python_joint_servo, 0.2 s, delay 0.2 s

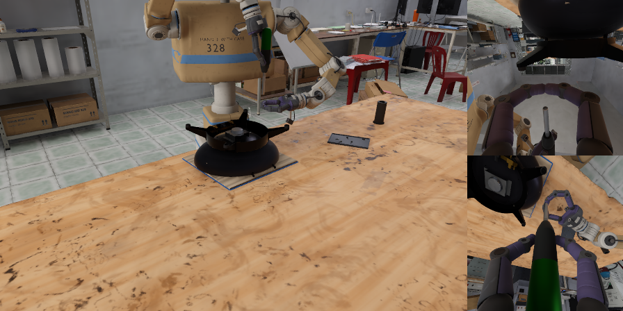R joints 137 -4 -101 94 -59 26 63, 370 46 312, 25 24 -94, -71 70 -1, 26, tips 0 -21 145, 0 21 146. L joints 28 42 -54 101 -22 26 -52, 369 41 142, 18 -98 0, 98 18 0, 0, tips 0 7 130, 0 -6 130. Torso joints 456. Base. Camera 1518 -424 542, -86 26 -43, 30 96 0
right.servo_j([2.392, -0.072, -1.761, 1.637, -1.037, 0.448, 1.092])
right.gripper.move(0.026)
right.move_thumb(0.000, -0.021, 0.145)
right.move_index(0.000, 0.021, 0.146)
left.servo_j([0.493, 0.733, -0.948, 1.765, -0.380, 0.462, -0.903])
left.gripper.move(0.000)
left.move_thumb(0.000, 0.007, 0.130)
left.move_index(0.000, -0.006, 0.130)
torso.move(0.456)
base.move(0.000, 0.000, 0.000)

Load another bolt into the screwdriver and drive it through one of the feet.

right.servo_j([2.335, -0.095, -1.781, 1.654, -1.018, 0.377, 1.110])
right.gripper.move(0.011)
right.move_thumb(0.000, 0.006, 0.132)
right.move_index(0.000, -0.017, 0.125)
left.move_thumb(0.000, 0.000, 0.126)
left.move_index(0.000, 0.004, 0.124)
